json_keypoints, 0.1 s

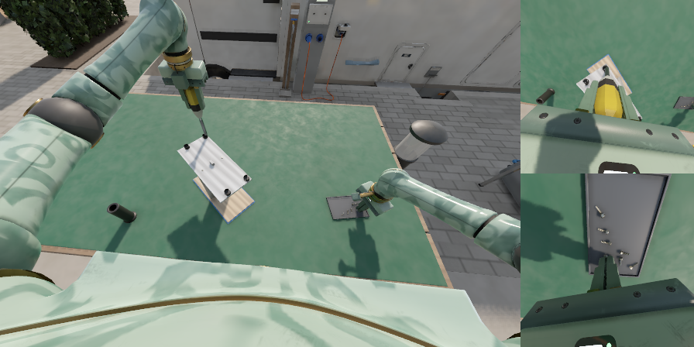R 414 -370 15, 0 0 -100, 89 46 0, 2. L 576 257 335, 1 0 -100, 1 -100 0, 33. Base. Head 5 57. Camera 113 7 676, 54 5 -84, 9 -100 0
{"right": {"points": [413.6, -370.0, 135.0, 404.1, -374.9, 15.0, 423.4, -365.0, 15.0]}, "left": {"points": [574.7, 256.5, 455.4, 575.9, 230.5, 335.3, 575.2, 283.2, 335.5]}, "base": [0.0, 0.0, 0.000], "head": [0.094, 0.991]}

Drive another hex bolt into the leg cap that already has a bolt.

{"right": {"points": [413.1, -370.0, 134.5, 404.5, -374.6, 14.5, 422.3, -365.4, 14.5]}, "left": {"points": [574.3, 257.5, 456.2, 575.3, 247.9, 336.2, 575.1, 267.9, 336.3]}, "base": [0.0, -0.2, 0.000]}
